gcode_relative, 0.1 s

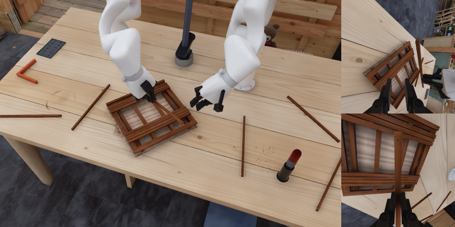R 450 -9 185, -17 30 -94, -84 45 30, 11. L 436 190 203, 35 -59 -73, 26 -69 68, 26. Camera 1209 348 1122, -59 -21 -78, -32 95 -1

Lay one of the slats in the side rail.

T1 G91 G1 X7.6 Y3.6 Z-7.1 A-0.7 B-2.4 C6.4 S0.4
T2 G91 G1 X-3.5 Y21.5 Z-7.3 A3.2 B1.3 C-0.8 S25.7
